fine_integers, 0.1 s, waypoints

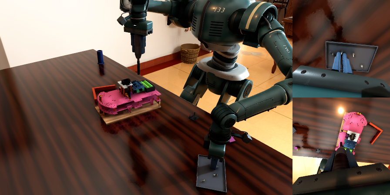R 476 -60 312, 0 0 -100, 34 -94 0, 31. L 483 390 15, -1 0 -100, 86 51 0, 6. Base. Camera 1024 696 634, -53 -68 -51, -79 62 0
47588,-6007,31212,-30934,-5480,-56,3139,48299,39033,1507,-15524,-27249,22,591,0,0,0

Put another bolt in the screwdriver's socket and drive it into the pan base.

44936,2808,29572,-30907,-5471,-84,24,48202,39034,1439,-15742,-27179,107,29,2,32,-2
